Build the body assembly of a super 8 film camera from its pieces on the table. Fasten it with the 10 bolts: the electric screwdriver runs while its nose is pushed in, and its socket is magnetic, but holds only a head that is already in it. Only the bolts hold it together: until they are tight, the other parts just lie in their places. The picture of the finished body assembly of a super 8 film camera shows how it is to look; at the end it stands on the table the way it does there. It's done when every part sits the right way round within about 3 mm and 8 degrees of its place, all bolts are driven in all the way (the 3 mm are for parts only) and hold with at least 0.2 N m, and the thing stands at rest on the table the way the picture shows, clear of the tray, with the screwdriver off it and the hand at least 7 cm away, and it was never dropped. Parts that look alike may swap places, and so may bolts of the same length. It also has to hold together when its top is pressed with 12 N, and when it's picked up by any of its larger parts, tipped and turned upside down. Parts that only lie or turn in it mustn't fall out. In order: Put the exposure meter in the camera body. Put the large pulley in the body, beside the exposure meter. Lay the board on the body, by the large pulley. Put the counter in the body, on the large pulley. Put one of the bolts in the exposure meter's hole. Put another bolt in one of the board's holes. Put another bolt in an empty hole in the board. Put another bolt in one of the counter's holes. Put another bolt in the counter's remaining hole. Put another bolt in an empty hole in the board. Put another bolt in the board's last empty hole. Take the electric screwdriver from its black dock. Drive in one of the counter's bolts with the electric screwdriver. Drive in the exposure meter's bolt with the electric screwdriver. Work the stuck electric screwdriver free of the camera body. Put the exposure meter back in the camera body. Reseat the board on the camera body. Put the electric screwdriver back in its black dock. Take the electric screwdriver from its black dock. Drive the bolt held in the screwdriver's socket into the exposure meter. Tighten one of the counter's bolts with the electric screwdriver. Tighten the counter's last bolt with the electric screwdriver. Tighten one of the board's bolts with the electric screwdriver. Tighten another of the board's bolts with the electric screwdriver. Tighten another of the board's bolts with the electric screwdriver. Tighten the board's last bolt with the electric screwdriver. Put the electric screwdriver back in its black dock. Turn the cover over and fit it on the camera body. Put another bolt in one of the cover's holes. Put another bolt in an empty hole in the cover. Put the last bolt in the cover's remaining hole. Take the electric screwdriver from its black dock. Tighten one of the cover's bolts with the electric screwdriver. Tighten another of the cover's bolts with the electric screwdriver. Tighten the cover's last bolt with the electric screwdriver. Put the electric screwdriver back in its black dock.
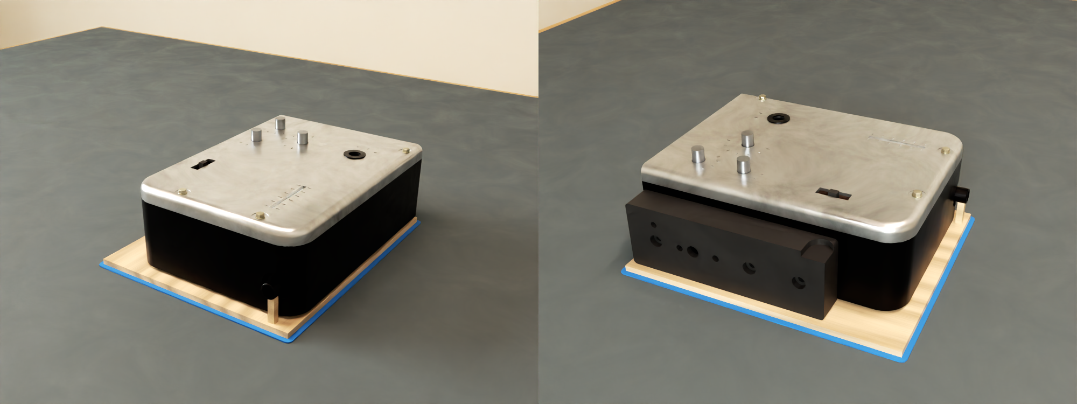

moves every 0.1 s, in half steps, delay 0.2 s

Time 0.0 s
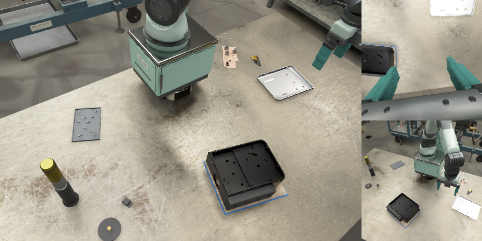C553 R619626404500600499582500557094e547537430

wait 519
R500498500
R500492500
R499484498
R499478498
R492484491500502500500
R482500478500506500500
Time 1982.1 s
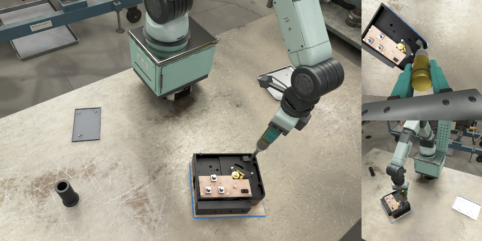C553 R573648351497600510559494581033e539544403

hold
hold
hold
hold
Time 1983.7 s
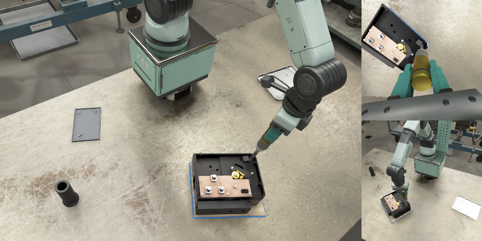C553 R573648352496600509559495581033e539545403

hold
R502496496497500499500
R502496492503500501500
R503498489503500501500
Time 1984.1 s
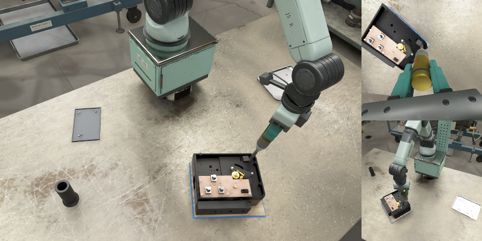C553 R573648353496600507558496581033e539543405

R503498489504500500500
R503498489503500501500
hold
R503496501
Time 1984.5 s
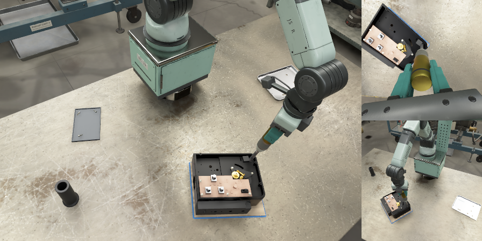C553 R573648351496599511558493581033e540545403

R501496506493500500500
R501496509492500498500
R501496509492500498500
R499496506492500498500
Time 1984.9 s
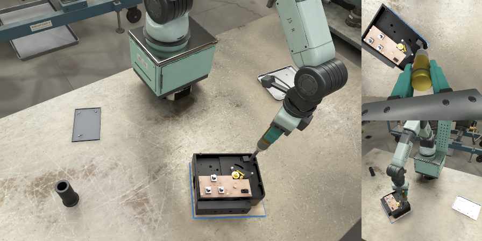C553 R574648352496600509558495581033e539544404

hold
R502496496497500499500
R504498491503500501500
hold
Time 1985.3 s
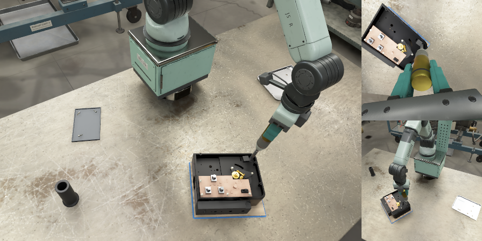C553 R573648353496600507559497581033e539543405

hold
hold
hold
R501498497
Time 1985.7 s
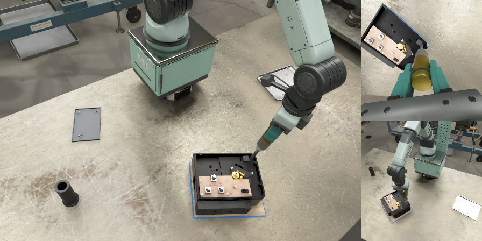C553 R573648352496600509559495581033e539544404

R501498497
hold
hold
hold
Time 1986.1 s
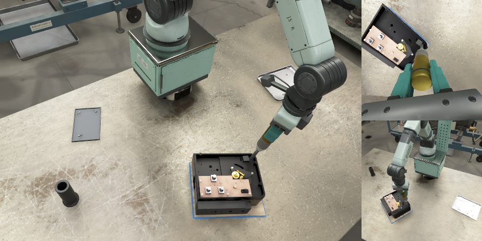C553 R573648352496600509559495581033e539544404

hold
hold
hold
hold
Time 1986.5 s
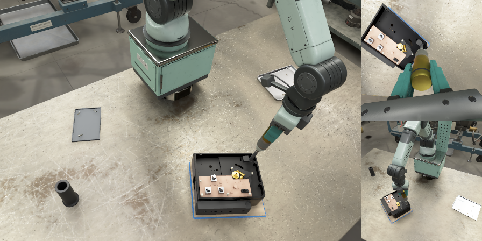C553 R573648352496600509559495581033e539544404

R499498498499500498500
hold
R500498500
hold
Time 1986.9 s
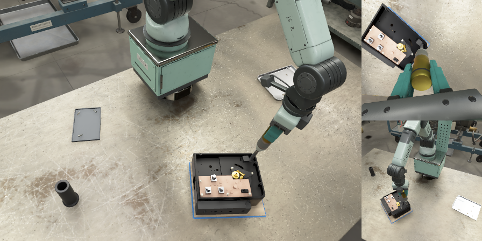C553 R573648352496600509559495581033e539544404

hold
hold
hold
hold
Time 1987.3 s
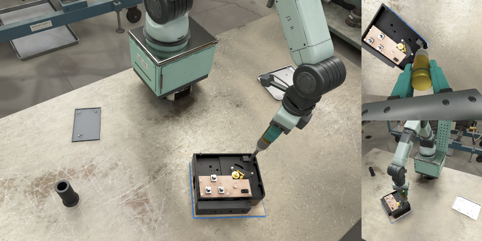C553 R573648352496600509558495581033e539544404

hold
hold
hold
hold
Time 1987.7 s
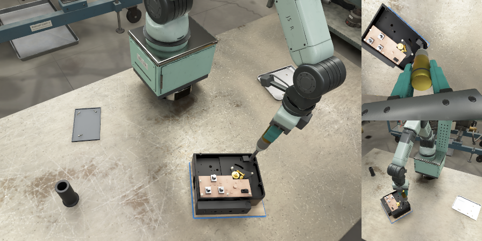C553 R573648352496600509559495581033e539544404

hold
hold
hold
hold
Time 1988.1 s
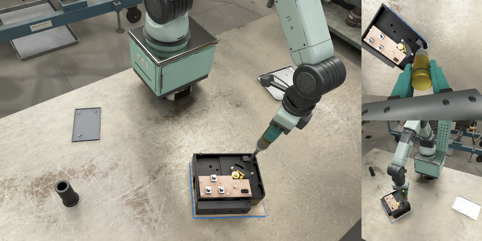C553 R573648352496600509559495581033e539544404

hold
hold
hold
hold
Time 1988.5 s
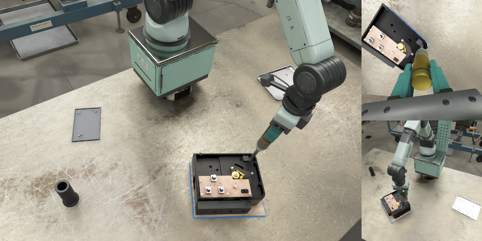C553 R573648352496600509559495581032e539544404

hold
hold
hold
hold
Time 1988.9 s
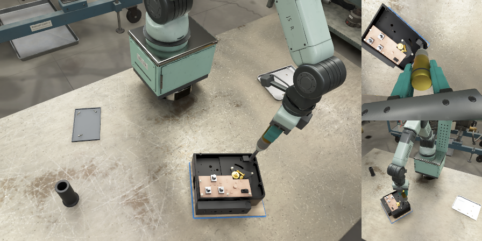C553 R573648352496600509558495581032e539544404

hold
hold
hold
hold
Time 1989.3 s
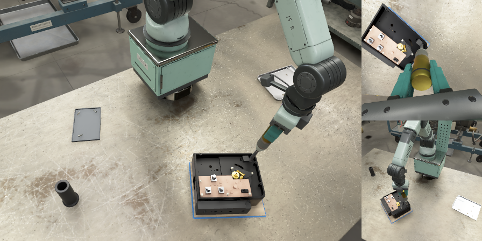C553 R573648352496600509559495581033e539544404

R500498500499500498500
hold
hold
hold
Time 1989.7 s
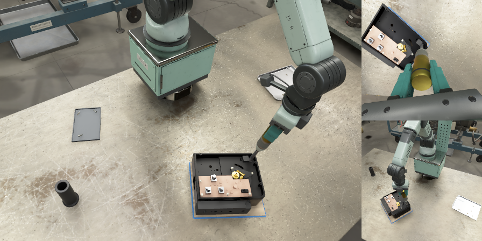C553 R573648352496600509558495581033e539544404

hold
hold
R502500499
hold
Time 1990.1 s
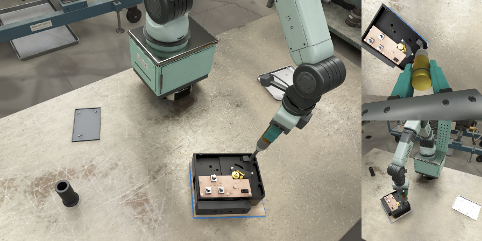C553 R573648352496600509558495581033e539544404

hold
hold
hold
hold
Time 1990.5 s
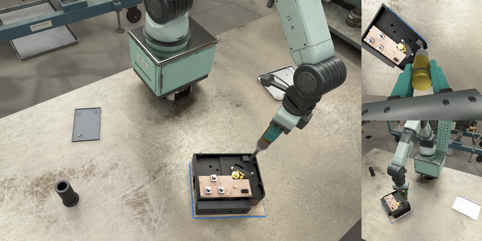C553 R573648352496600509558495581033e539544404

hold
hold
hold
hold
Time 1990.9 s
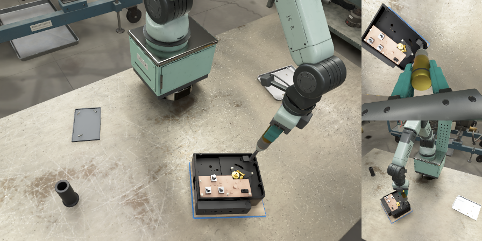C553 R573648352496600509558495581033e539544404

hold
hold
hold
hold
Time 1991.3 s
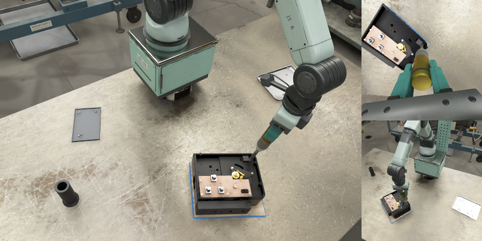C553 R573648352496600509558495581033e539544404

hold
hold
hold
hold
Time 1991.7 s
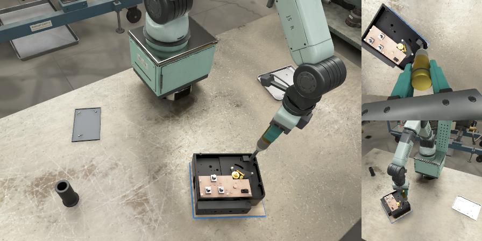C553 R573648352496600509558495581033e539544404

hold
hold
hold
hold
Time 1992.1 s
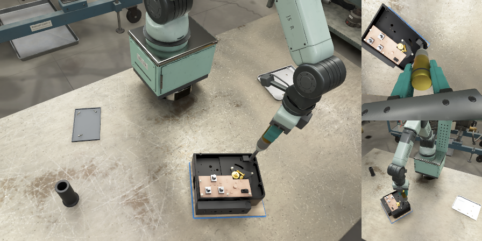C553 R573648352496600509558495581033e539544404

R500500500
hold
hold
hold
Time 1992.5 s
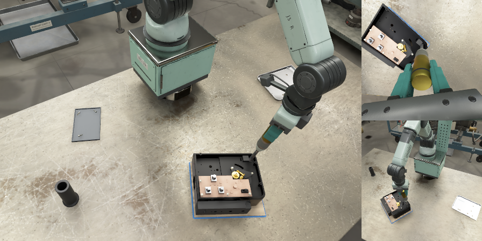C553 R573648352496600509558495581033e539544404

R502500499
hold
hold
hold
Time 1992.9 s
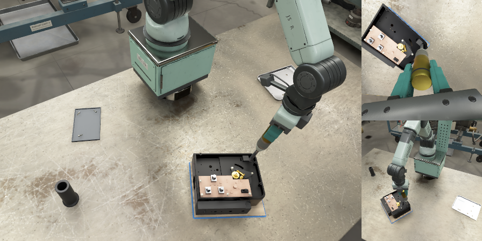C553 R573648352496600509558495581033e539544404

hold
hold
hold
hold
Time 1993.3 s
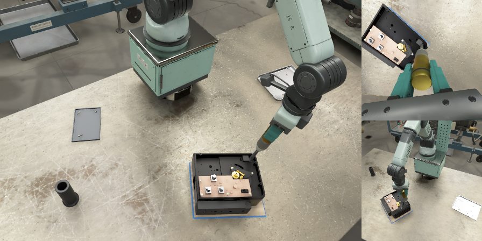C553 R573648352496600509558495581033e539544404

hold
hold
hold
hold
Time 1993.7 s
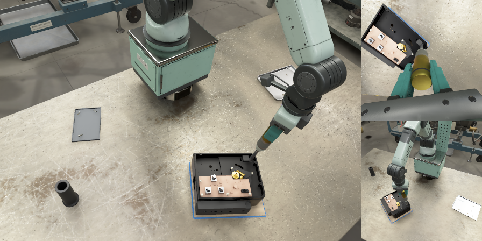C553 R573648352496600509558495581033e539544404

hold
hold
hold
hold
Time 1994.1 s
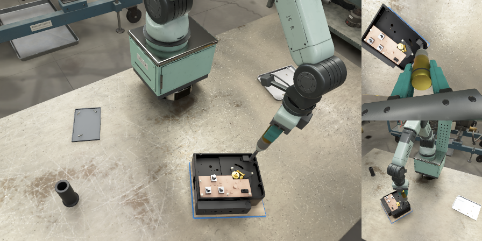C553 R573648352496600509558495581033e539544404

hold
hold
hold
hold
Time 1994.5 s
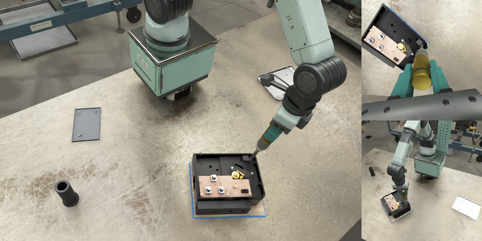C553 R573648352496600509558495581033e539544404

hold
hold
hold
hold
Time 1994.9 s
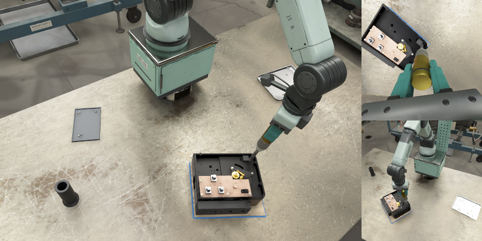C553 R573648352496600509558495581033e539544404

hold
hold
hold
hold
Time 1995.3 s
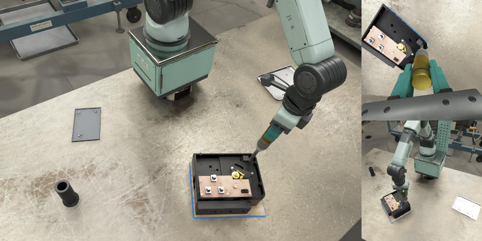C553 R573648352496600509558495581033e539544404

hold
hold
hold
hold
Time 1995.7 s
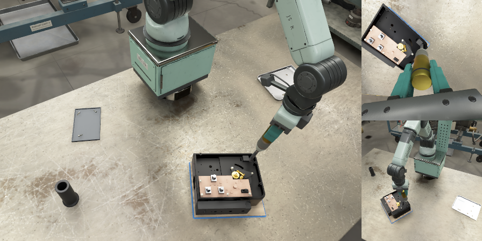C553 R573648352496600509558495581033e539544404

hold
hold
hold
hold
